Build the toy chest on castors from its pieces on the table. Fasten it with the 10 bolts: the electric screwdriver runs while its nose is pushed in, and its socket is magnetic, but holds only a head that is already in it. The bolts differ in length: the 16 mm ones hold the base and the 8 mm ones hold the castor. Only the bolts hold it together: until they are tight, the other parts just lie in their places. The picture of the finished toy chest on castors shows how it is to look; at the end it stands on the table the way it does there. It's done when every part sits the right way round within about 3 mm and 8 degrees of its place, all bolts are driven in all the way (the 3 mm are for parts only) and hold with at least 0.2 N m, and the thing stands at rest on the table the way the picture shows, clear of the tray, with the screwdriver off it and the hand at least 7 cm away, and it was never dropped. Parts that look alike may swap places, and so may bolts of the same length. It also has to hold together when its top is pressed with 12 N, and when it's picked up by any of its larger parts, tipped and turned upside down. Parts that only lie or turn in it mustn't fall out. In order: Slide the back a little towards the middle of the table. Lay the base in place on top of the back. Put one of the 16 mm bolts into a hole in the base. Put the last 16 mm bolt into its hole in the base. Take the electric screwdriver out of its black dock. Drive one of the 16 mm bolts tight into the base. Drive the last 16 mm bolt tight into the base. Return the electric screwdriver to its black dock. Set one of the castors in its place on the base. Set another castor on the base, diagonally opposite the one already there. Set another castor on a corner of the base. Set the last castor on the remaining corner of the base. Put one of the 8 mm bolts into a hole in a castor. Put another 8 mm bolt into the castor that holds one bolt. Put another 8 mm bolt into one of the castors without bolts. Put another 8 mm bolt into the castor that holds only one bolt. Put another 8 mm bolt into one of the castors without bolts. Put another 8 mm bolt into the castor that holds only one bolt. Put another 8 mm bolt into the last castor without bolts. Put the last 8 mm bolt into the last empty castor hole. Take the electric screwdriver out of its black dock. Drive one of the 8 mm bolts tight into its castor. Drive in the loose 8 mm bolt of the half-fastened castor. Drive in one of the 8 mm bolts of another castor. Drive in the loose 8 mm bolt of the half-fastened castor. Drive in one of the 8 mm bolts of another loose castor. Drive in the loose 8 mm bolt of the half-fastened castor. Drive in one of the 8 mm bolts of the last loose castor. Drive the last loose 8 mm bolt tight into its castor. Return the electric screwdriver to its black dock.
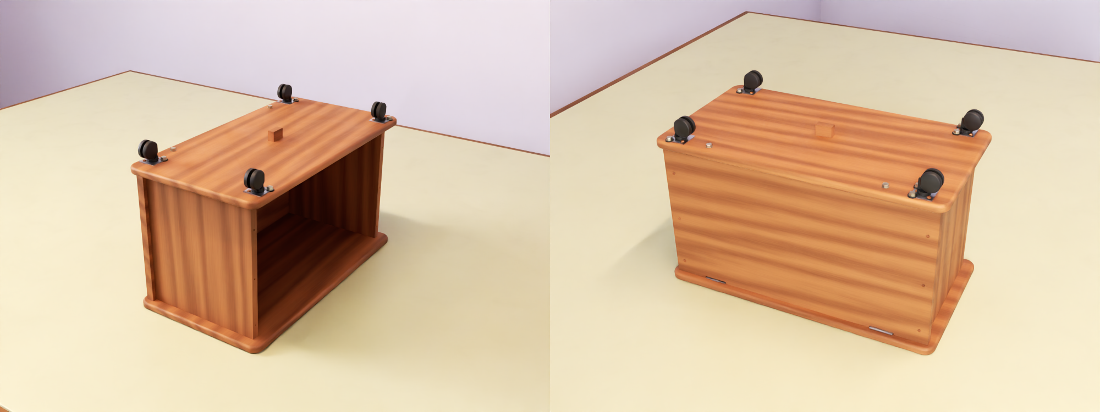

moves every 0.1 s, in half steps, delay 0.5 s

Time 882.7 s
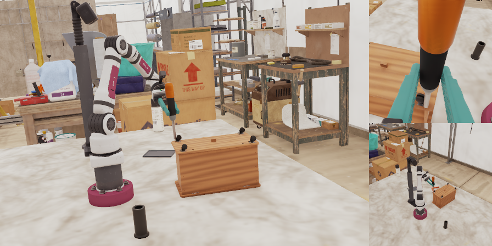C513 R483580642532544416406504466029

R496502501
R496500501
hold
hold
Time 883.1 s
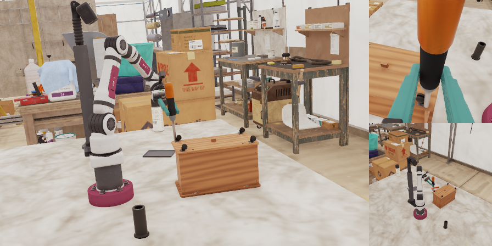C513 R483580642533544416406505466029

R500498500
R500494500
R502488499
R502484499
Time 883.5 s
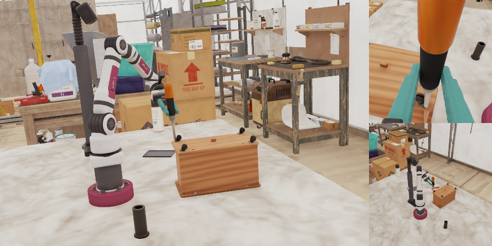C513 R482580642533544416406505466029

R502480496
R504476495
R504478495
R505484497
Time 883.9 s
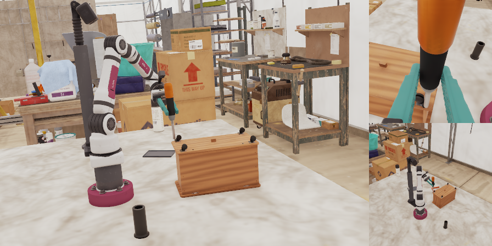C513 R482580642532544416406504466029

hold
hold
R500498500
hold
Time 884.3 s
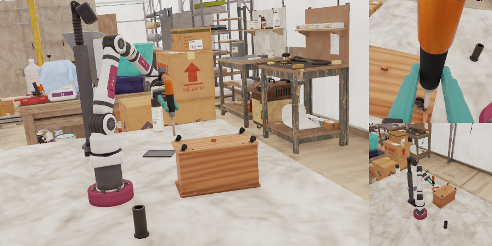C513 R483576641532545417406504466029

hold
hold
hold
hold
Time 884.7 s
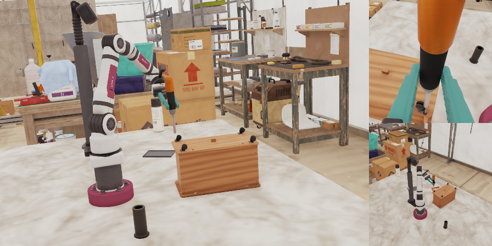C513 R483574641532544416406504466029

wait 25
R498500501
R498504501
R498510501
R497516502
R495518503
R497518502
R498514501
R498510501
hold
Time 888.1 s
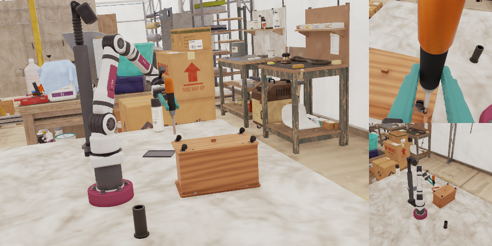C513 R483575641532544416406505466029

hold
hold
hold
hold
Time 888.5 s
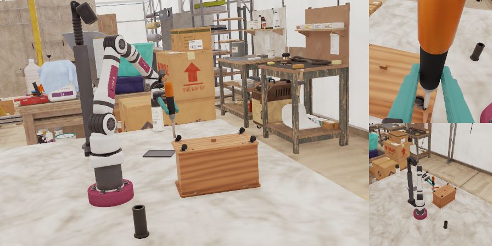C513 R483579641532544416406504466029

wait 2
R500500500
hold
R500502500
hold
R500502500
R500502500
hold
R501500502
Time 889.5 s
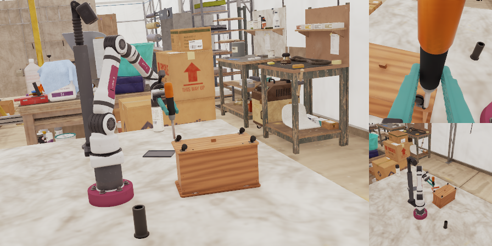C513 R482580641532544416406504466029

R499502503
R499502503
R499502503
R499500503
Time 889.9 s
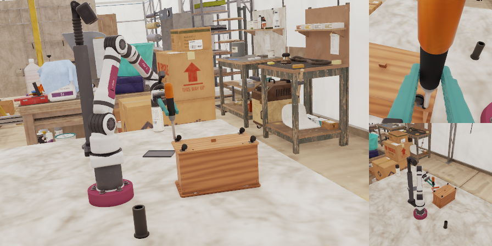C513 R482580641532544416406505466029

R499500503
R499502503
hold
R501498502
